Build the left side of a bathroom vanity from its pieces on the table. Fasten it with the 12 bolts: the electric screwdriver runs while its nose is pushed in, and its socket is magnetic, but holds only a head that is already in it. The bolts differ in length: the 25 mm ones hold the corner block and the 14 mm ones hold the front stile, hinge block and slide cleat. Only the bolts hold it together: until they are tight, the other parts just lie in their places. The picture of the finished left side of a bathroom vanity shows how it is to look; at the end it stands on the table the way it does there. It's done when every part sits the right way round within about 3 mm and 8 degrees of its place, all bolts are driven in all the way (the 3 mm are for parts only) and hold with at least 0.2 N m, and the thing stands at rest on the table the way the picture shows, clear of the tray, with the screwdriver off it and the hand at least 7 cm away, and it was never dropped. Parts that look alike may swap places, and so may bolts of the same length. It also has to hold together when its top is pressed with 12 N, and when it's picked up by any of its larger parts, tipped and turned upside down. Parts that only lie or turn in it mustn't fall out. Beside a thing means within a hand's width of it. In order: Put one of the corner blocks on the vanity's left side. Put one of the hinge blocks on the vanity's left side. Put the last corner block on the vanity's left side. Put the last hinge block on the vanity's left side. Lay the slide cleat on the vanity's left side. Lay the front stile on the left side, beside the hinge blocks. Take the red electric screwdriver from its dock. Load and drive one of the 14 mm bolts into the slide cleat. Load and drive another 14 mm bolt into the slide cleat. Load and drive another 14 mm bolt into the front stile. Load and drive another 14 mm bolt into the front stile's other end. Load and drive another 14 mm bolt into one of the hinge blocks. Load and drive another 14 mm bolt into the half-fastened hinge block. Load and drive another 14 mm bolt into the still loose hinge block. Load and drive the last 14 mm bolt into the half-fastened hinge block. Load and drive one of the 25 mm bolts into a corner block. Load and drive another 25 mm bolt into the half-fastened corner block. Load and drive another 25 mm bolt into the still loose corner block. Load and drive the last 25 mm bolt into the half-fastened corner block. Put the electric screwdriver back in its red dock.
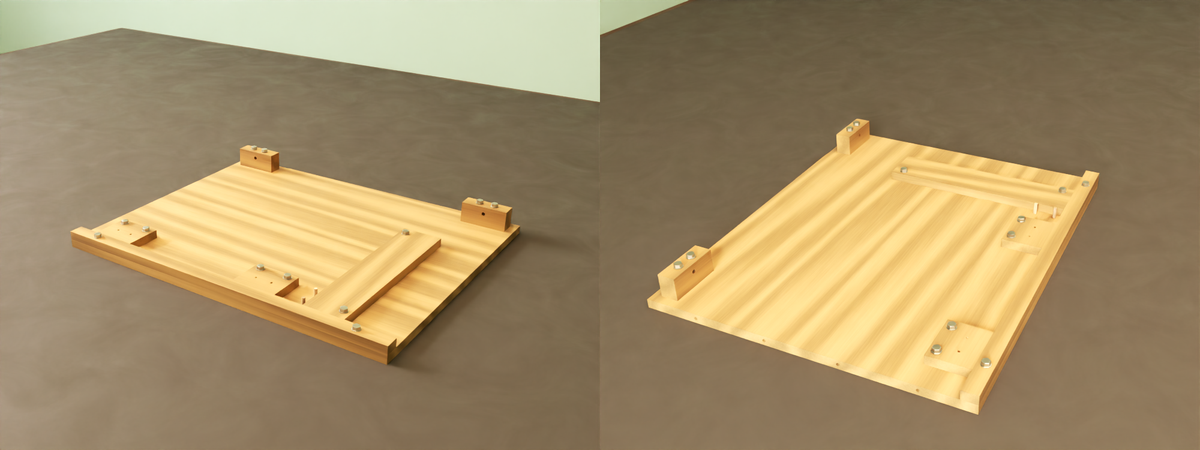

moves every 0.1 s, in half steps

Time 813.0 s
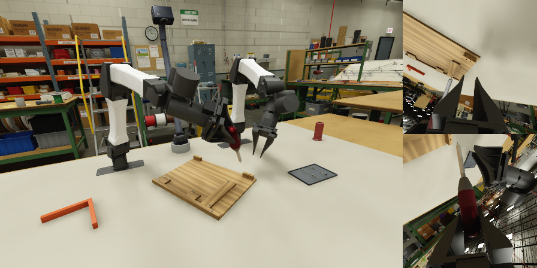C519 R522547374591541499526445579035 L549577403460583461588522457024

R467462496462540513500 L622528493536448488500
R456466494461542515500 L626530498536448488500
R441466488460544518500 L626530506535448486500
R430462487458542518500 L625534515534450487500
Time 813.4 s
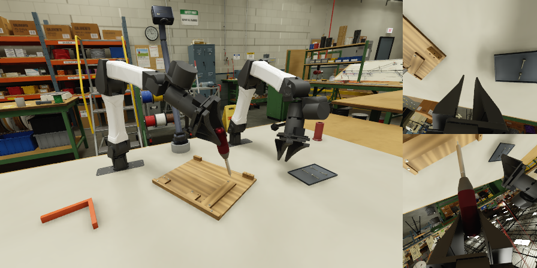C519 R511550373576555465556471577035 L572583402479594471598520494024

R428458486459538516500 L620536525534450489500
R433456489462534513500 L618538532534450489500
R450456489466528505500 L610536539532452489500
R470460491472520497500 L599534543530456490500
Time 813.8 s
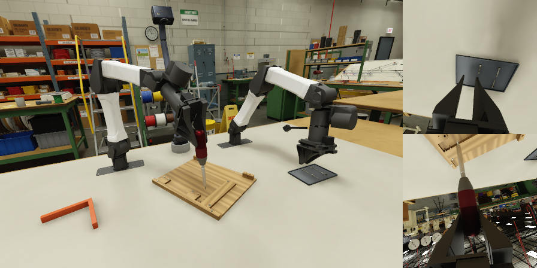C519 R497551372556559442574497567035 L592588406492599486596511525024

R489464493480512492500 L582528538525464492500
R504464492 L561522530517474494500
R514462491 L536514520511484496500
R516458491488502483500 L516508511
